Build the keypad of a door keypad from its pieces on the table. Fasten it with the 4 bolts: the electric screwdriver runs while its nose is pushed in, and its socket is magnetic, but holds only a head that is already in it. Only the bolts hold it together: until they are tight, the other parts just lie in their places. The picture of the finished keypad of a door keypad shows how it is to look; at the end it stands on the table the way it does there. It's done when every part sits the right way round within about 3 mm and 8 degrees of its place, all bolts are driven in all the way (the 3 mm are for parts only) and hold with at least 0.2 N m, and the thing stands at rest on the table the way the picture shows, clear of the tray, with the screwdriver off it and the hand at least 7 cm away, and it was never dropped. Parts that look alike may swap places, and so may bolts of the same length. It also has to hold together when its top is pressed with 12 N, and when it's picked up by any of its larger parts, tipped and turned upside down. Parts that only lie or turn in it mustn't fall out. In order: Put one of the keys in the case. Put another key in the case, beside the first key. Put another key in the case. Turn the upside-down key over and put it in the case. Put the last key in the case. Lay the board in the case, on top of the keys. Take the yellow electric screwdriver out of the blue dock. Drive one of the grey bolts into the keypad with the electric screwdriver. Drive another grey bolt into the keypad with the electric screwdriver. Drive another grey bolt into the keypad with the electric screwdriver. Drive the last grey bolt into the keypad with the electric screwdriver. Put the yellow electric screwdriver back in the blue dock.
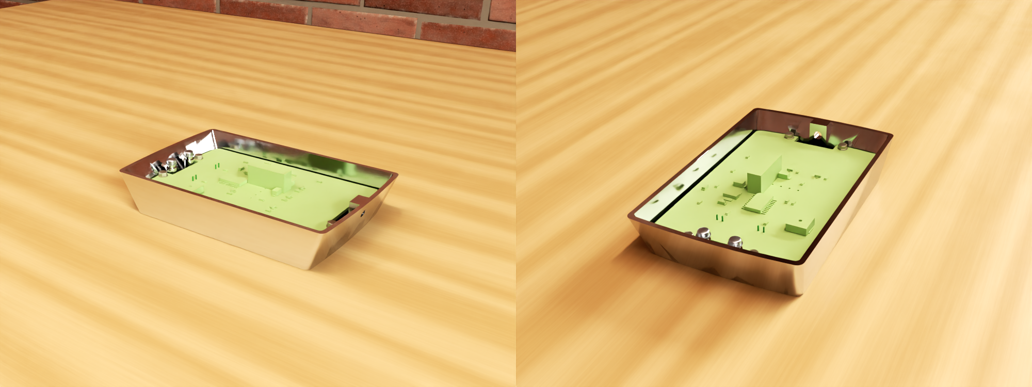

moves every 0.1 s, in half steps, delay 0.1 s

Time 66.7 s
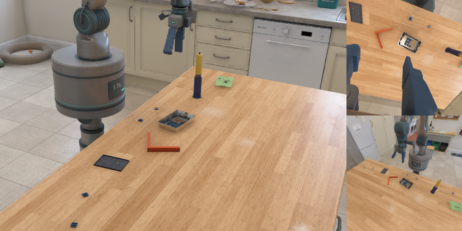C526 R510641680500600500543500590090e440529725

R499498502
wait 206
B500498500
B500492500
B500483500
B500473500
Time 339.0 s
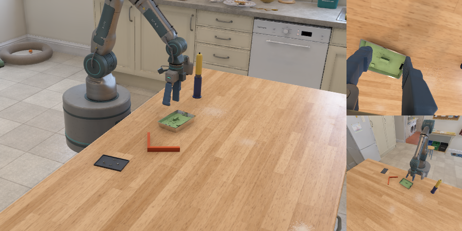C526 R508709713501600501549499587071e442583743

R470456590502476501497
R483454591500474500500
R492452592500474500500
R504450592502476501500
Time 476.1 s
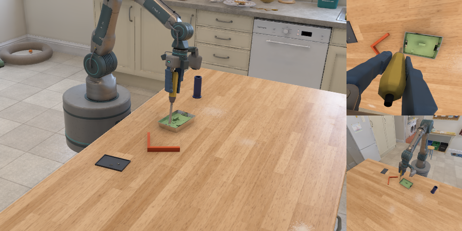C526 R507685677492598483570517569030e441583738

R433492407504500500500
R432496406503500499500
R431496407504500498500
R428494403504498498500
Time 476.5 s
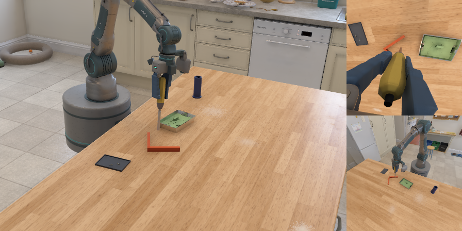C526 R494685658494599488570513570030e439584731

R429498402506498499500
R431498403504500500500
R433498407504500500500
R434496409503500499500
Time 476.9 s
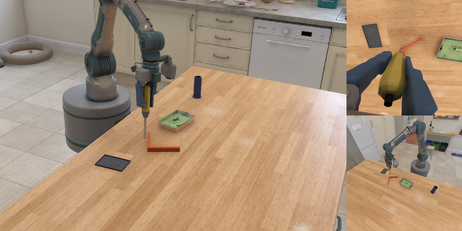C526 R480685638496600493570507571030e438588720

R434496409504500498500
R433494407504500498500
R436496406504498498500
R439500413504498498500
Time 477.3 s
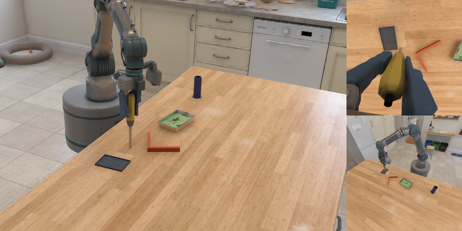C526 R467684618498600497570503571030e436594705

R447506427503500499500
R462514451
R481520474500500500500
R492518490
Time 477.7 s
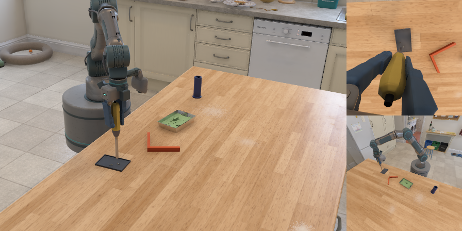C526 R456687602500600501570500572030e433602692

R498512499
hold
R500498504
hold
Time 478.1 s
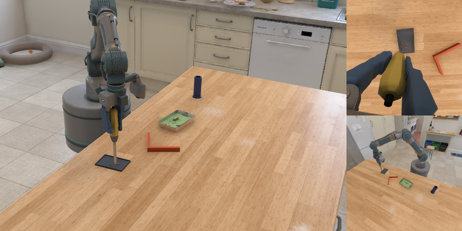C526 R455690600500600501569500572030e433604690

hold
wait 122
R496498507
R491500511499502502500
R487506518499504502500
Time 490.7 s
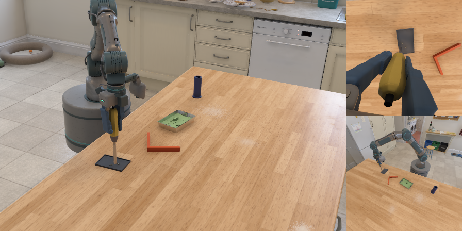C526 R455691601500600501569500572030e433604690

R486510519500506500500
R488510516
R492506509
hold
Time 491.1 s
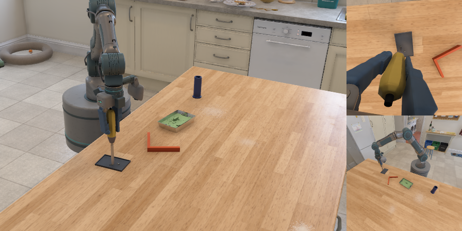C526 R452693604500600501572500570030e432602692

R498498503
hold
hold
hold
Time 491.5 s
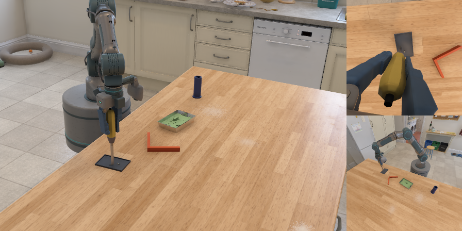C526 R452694604500600501572500570030e432602692

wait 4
R499500502501502503500
R497502501
hold
R499502502
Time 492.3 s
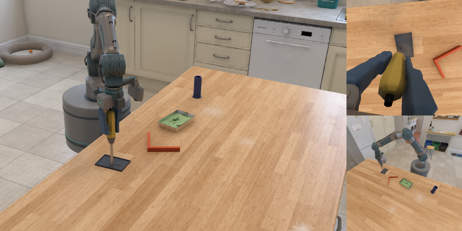C526 R452694604498600502572500569030e432602692

R498494503
hold
R499496502
hold
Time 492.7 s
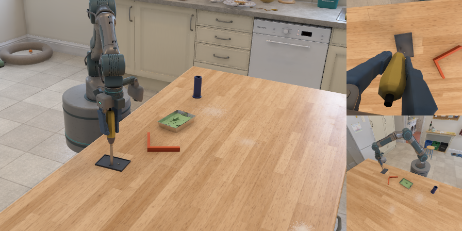C526 R452694604498600501572500569030e432602692

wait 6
R499498502
hold
hold
R495498504500496500500
R490498508500486500500
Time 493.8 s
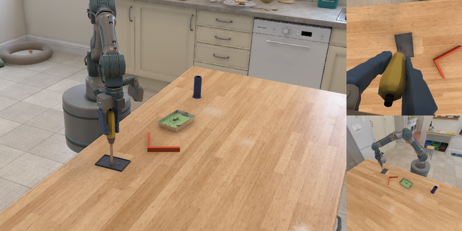C526 R452694604498600502572500569030e432602691

R483500513499476502500
R481500516499472502500
R481500516500470500500
R480498513500470500500
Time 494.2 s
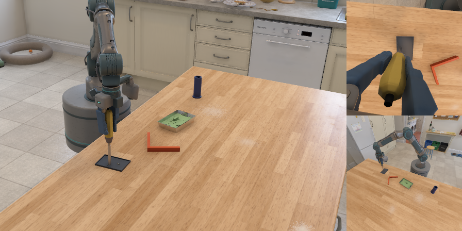C526 R449694606498600500559501581030e431601694

R478500512502472501500
R481500512502472501500
R481500512502472501500
R481498512502470501500
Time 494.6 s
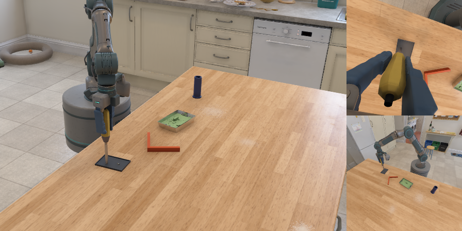C526 R445694607499600500541501591030e429599696

R478498512501470503500
R478500512501472503500
R480500513500472500500
R480498513500472500500
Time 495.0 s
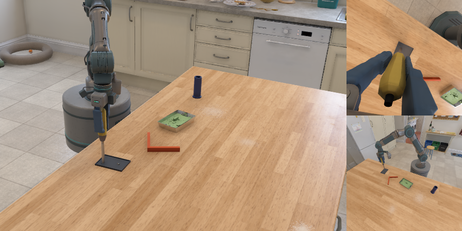C526 R441694609498600499521501598030e427597697

R478498512502470501500
R479498511502470501500
R483498508502474501500
R489498507
